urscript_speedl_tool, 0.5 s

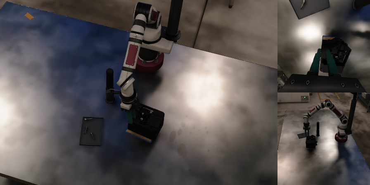R 47 1449 948, 14 99 -5, 42 -1 91, 18. Camera 1568, 4 80 60, 100 -5 0

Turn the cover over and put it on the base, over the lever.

speedl(in_tool([0.000, 0.004, 0.010, 0.00, 0.00, 0.00]), a=5)
rq_move(255)
